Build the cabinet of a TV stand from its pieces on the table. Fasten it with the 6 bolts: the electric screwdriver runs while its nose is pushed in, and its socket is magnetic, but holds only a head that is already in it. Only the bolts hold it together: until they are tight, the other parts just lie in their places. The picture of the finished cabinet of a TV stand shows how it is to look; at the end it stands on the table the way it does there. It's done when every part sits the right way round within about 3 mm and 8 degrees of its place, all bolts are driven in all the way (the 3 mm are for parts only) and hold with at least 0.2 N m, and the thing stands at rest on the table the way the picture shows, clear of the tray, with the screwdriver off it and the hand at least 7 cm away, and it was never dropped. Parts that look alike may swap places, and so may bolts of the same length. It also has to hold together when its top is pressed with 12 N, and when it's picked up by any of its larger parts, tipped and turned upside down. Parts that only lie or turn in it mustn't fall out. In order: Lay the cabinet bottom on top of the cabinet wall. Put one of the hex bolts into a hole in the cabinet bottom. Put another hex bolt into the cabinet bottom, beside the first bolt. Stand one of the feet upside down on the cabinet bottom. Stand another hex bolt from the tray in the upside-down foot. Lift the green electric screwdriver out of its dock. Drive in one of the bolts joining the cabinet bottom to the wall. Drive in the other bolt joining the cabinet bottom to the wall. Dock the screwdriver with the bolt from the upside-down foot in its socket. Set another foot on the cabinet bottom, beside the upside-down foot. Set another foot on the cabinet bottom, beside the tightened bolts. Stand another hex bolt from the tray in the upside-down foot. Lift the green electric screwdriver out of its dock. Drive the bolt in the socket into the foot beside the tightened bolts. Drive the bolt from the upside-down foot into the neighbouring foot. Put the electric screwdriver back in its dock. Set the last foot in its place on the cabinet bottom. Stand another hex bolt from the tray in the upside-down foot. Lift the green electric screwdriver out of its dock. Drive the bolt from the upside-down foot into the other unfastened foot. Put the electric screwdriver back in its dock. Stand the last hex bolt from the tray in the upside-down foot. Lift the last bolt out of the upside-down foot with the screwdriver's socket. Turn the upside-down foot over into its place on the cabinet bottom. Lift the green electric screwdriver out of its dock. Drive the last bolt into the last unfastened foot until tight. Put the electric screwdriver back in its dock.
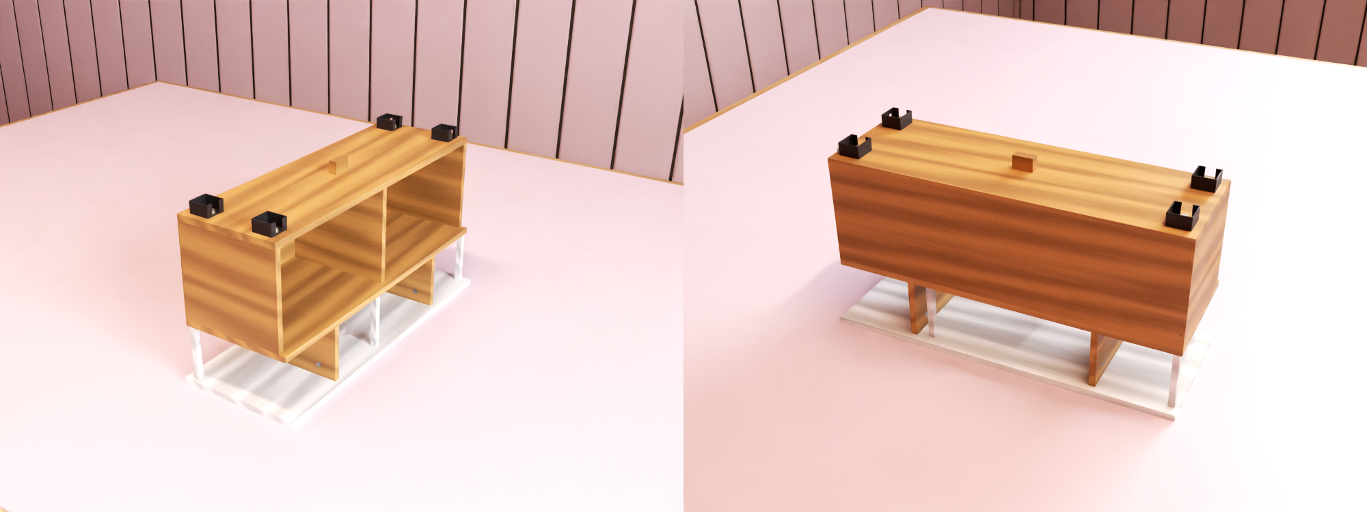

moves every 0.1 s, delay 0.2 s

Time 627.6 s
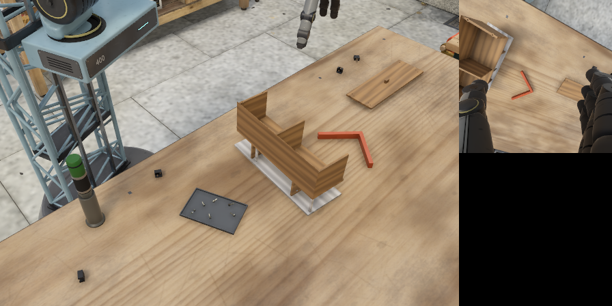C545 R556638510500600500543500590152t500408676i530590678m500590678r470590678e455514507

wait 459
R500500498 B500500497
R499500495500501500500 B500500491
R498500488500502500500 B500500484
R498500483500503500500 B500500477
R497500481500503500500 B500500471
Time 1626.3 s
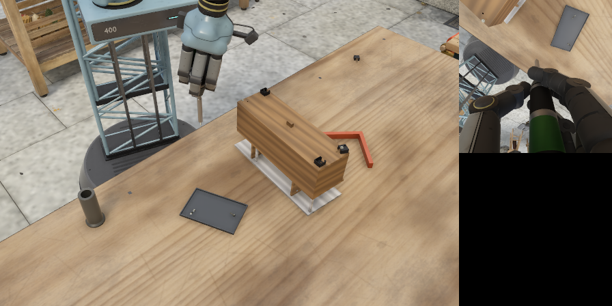C545 R486642454480598503483499401025t500482676i530496674m500530679r470496674e467512543

R544493528498500499500
R545493528
R544494528499500500500
R542495527499500500500
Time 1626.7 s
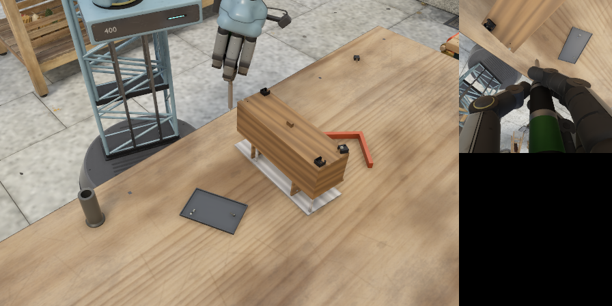C545 R507639467481598499483496401025t500482676i530496674m500530679r470496674e471512553

R542495527499500499500
R535496523
R525498517m500477492
R513502510500500500500
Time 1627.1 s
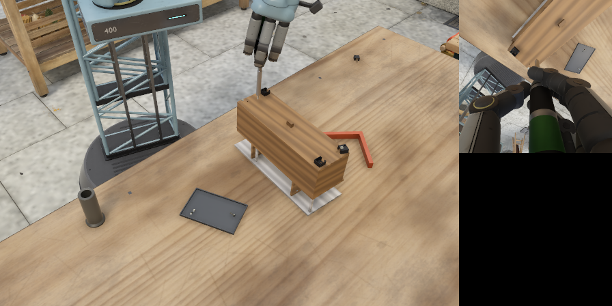C545 R524637477481598498483495402025t500482676i530496674m500530679r470496674e475513558

R506505504
R501505500
hold
hold
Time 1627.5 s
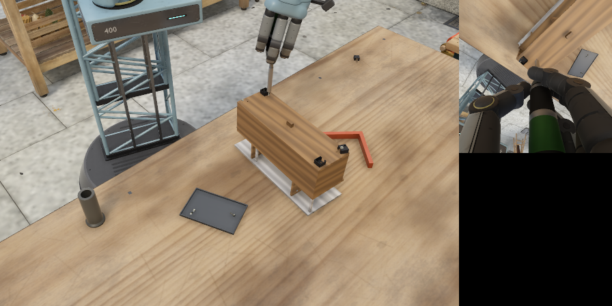C545 R528639480480598498483494402025t500482676i530496674m500530679r470496674e477514559

hold
hold
hold
hold
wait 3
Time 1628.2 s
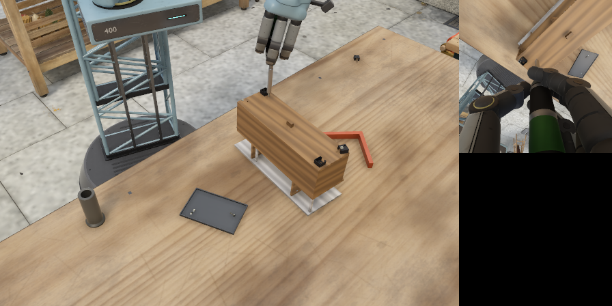C545 R527639480481598498483495402025t500482676i530496674m500530679r470496674e477514559

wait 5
Rt500513496
hold
hold
Rt500514495i500499500m500476492r500499500
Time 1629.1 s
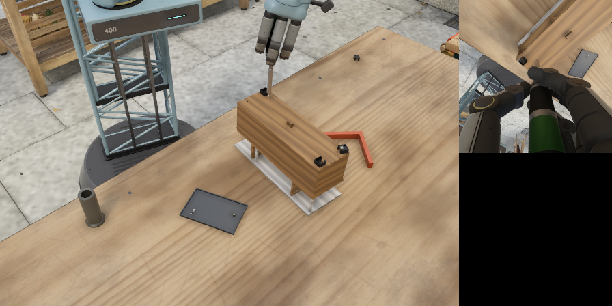C545 R527639480481598498483495402025t500481676i530496674m500530679r470496674e477514559

hold
hold
hold
hold
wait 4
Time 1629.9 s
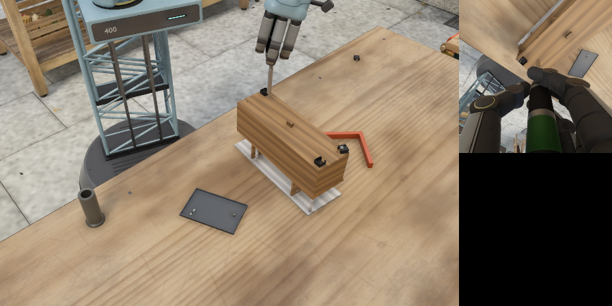C545 R527639480481598498483495402025t500481676i530496674m500530679r470496674e477514559

hold
hold
hold
hold
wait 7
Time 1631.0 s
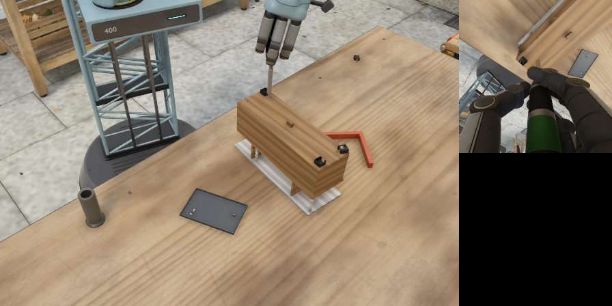C545 R527639480481598498483495402025t500481676i530496674m500530679r470496674e477514559

hold
hold
hold
hold
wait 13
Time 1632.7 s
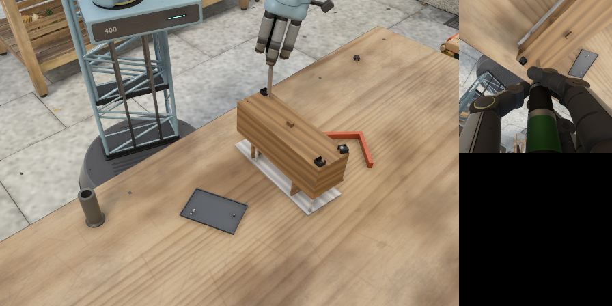C545 R527639480481598498483495402025t500481676i530496674m500530679r470496674e477514559

hold
hold
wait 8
R500502500
R500505500
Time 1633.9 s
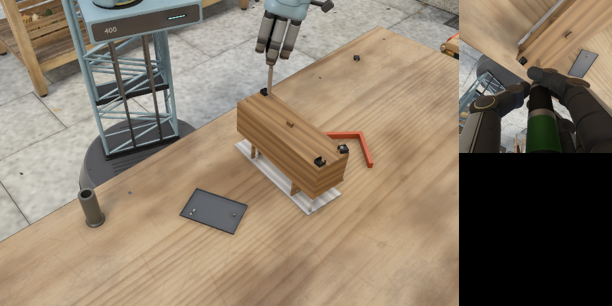C545 R527639480481598498483495402025t500481676i530496674m500530679r470496674e477514559

R499508500
R499509501
R499509501
R500506500
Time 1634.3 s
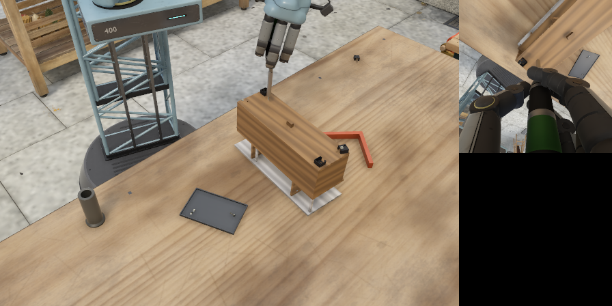C545 R527643480481598498483495402025t500481676i530496674m500530679r470496674e478515558

R500503499
R500500500
hold
hold
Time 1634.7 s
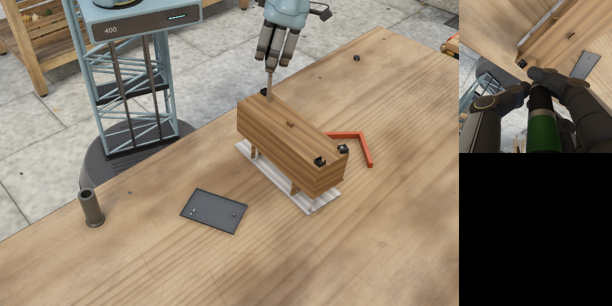C545 R527645479481598498483495402025t500481676i530496674m500530679r470496674e479515558

hold
hold
Rt500511495i500501500m500480494r500501500
R499500500t500508497i500503502m500483496r500503502
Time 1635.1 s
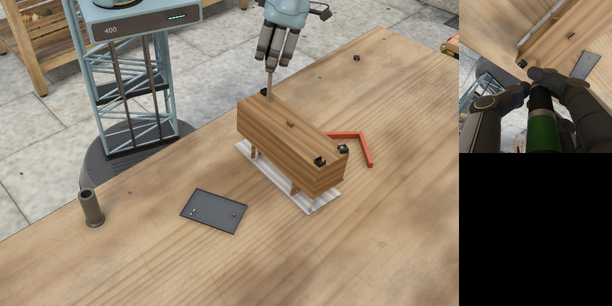C545 R527645480481598498483495402025t500481676i530496674m500530679r470496674e479515558

R499501499t500506498i500505502m500486497r500505502
R500501498501500500500t500504498i500505502m500487497r500505502
R501502497502500500500t500503499i500504502m500488498r500505502
R500504496502500500500i500503501m500489498
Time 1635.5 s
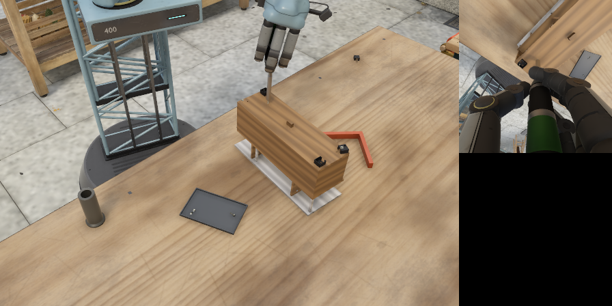C545 R527645479481598498483495402026t500481676i530500676m500530679r470500676e479516557

R499505496502500500500t500503499m500490498
R500505496502500500500i500502501r500502501
R501505497502500500500m500492499
R501505498
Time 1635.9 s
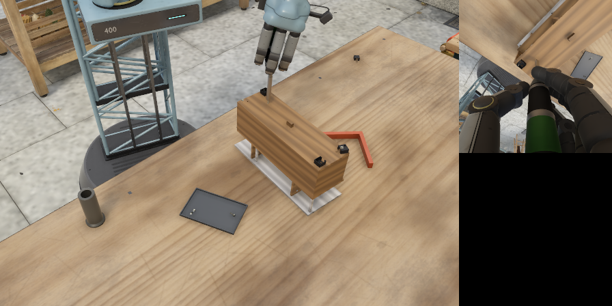C545 R527646478481598501484497401026t500479677i530502677m500528679r470503677e481517555

hold
Rt500503499i500501500
hold
hold
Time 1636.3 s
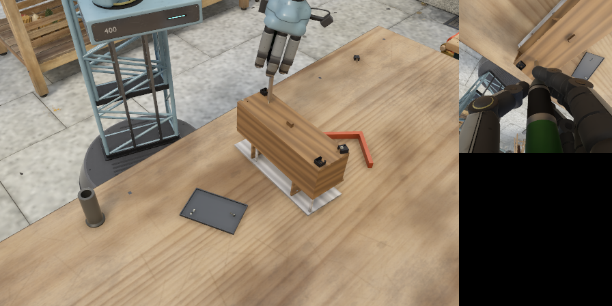C545 R528647477481598502484498401024t500479676i530503678m500527679r470503678e481517554

hold
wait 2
Rt500506498i500498500m500491498r500499499
R499501500t500512496i500495498m500488497r500496498
Rt500519492i500492496m500485495r500492496
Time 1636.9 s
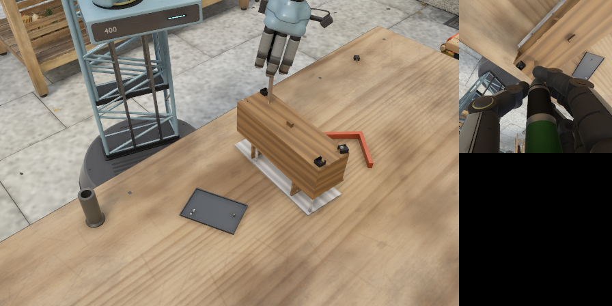C545 R528647477481598502484498401024t500479676i530504678m500527679r470503678e481517554

Rt500520492i500492496m500484495
Rm500483495
Rt500515493i500498499m500481494
R500500500t500515493m500480494
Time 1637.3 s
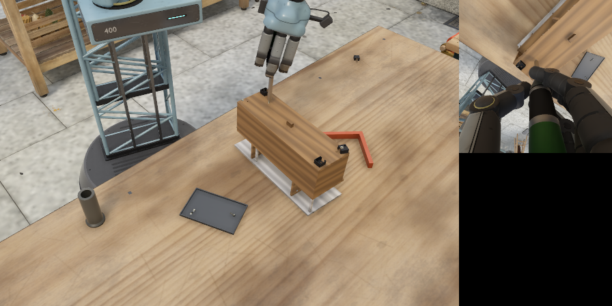C545 R527647477481598502484499401022t500483675i530496674m500528679r470497674e481517554

hold
hold
hold
hold
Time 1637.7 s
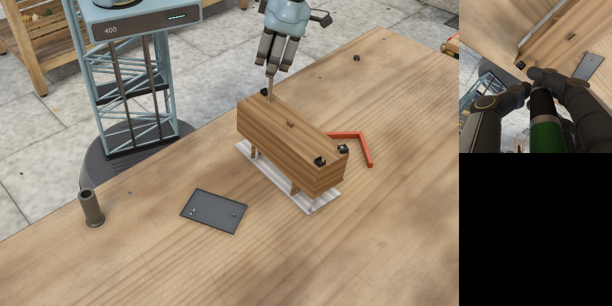C545 R527647477481598502483499401021t500483675i530495673m500528679r470496674e481517554

hold
hold
hold
Rt500515494
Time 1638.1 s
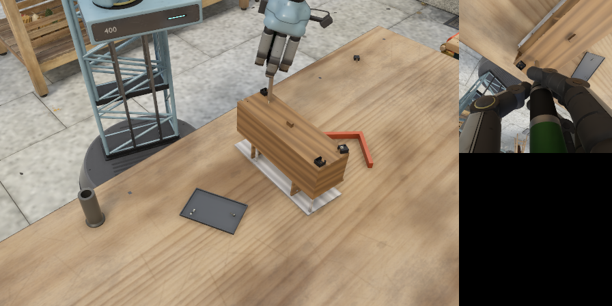C545 R527647477481598502483499401021t500483675i530495673m500528679r470496674e481517554

hold
hold
hold
hold
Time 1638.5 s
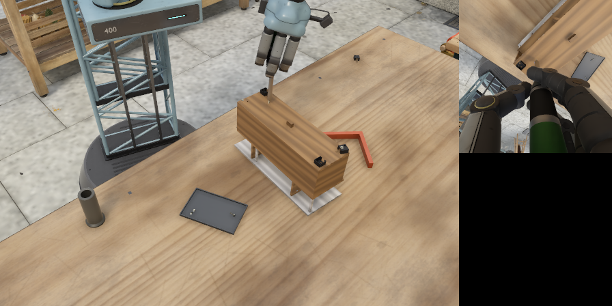C545 R527647477481598502483499401021t500483675i530495673m500528679r470496674e481517554

hold
hold
hold
hold
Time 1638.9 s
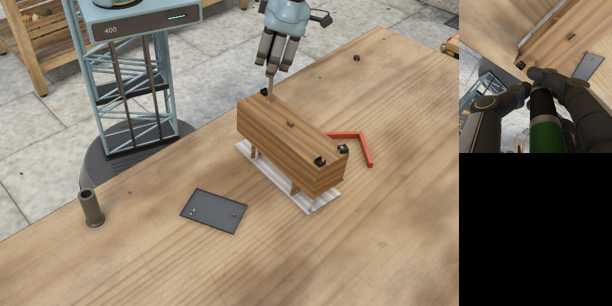C545 R527647477481598502483499401021t500483675i530495673m500528679r470496674e481517554

hold
Rt500514494
hold
Rt500515494m500479494
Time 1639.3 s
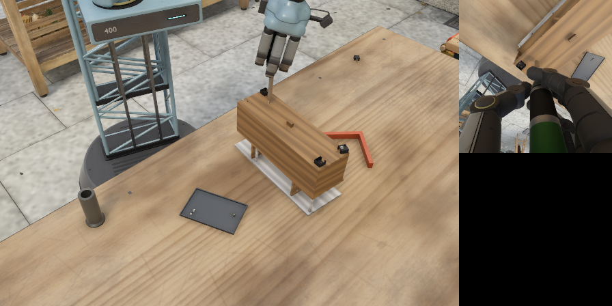C545 R527647477481598502483499401021t500483675i530495673m500528679r470496674e481517554

hold
Rm500479493
hold
hold
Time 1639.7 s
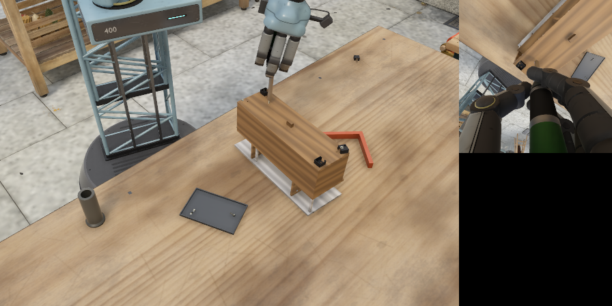C545 R527647477481598502483499401021t500483675i530495673m500528679r470496674e481517554

hold
hold
hold
Rt500514494
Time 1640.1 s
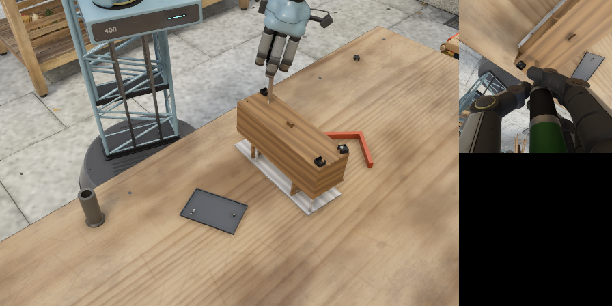C545 R527647477481598502483499401021t500483675i530495673m500528679r470496674e481517554

hold
hold
Rr500499500
hold
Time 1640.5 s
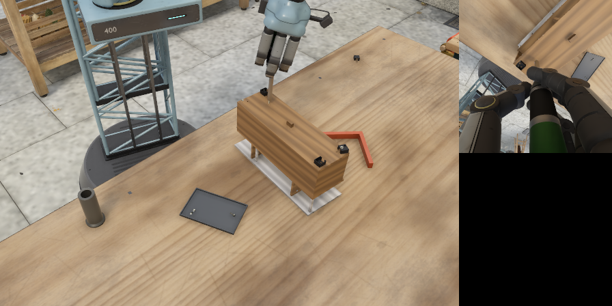C545 R527647477481598502483499401021t500483675i530495673m500528679r470496674e481517554

hold
hold
hold
Ri500499500
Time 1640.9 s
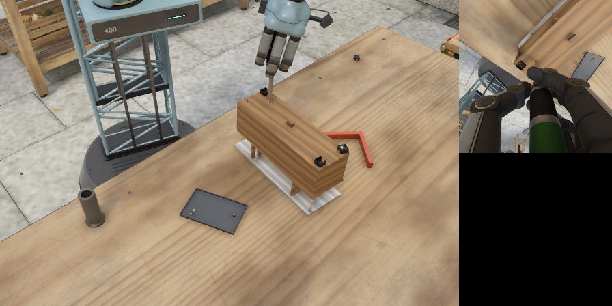C545 R527647477481598502483499401021t500483675i530495673m500528679r470495674e481517554

hold
hold
hold
Rm500478493
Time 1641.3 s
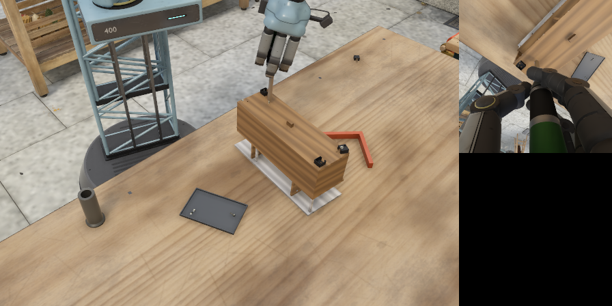C545 R527647477481598502483499401021t500483675i530495674m500528679r470495674e481517554

hold
hold
hold
hold
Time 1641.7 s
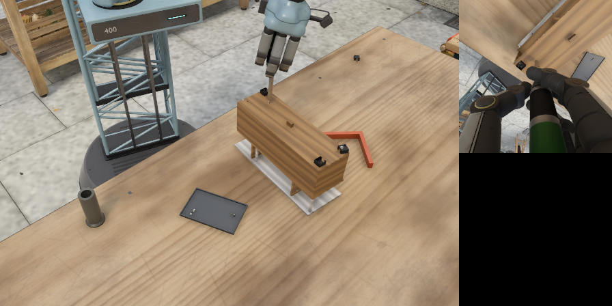C545 R527647477481598502483499401021t500483675i530494673m500528679r470495674e481517554

hold
hold
hold
hold
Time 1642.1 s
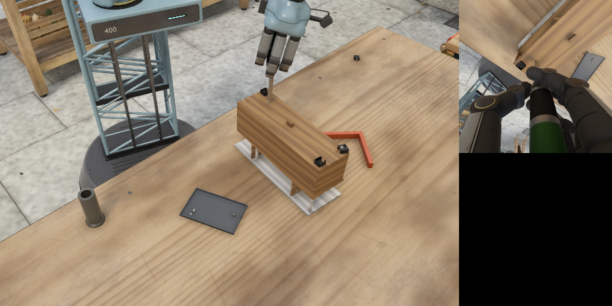C545 R527647477481598502483499401021t500483675i530494673m500528679r470495674e481517554

hold
hold
hold
hold
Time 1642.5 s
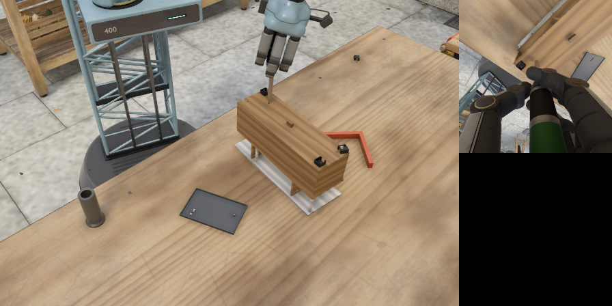C545 R527647477481598502483499401021t500483675i530494673m500528679r470495674e481517554

hold
hold
hold
hold
